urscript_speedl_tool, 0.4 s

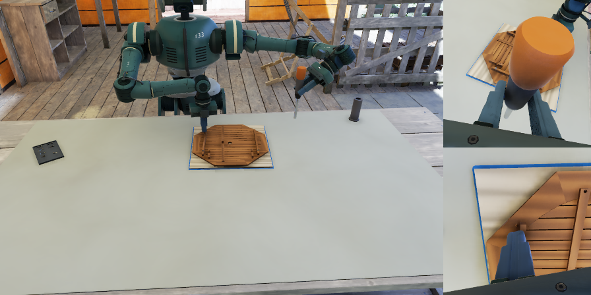R -87 752 1283, -1 100 0, 98 1 21, 0. L 292 547 1219, -79 60 -16, -21 -1 98, 29. Base. Camera 793, -1 55 83, 100 1 0

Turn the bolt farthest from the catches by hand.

speedl(in_tool([-0.006, -0.001, -0.025, 0.00, 0.00, -0.09]), a=5) # right
rq_move(227) # right
speedl(in_tool([0.000, 0.000, 0.000, 0.00, 0.00, 0.00]), a=5) # left
rq_move(255) # left
set_base([0.000, 0.000, 0.000])
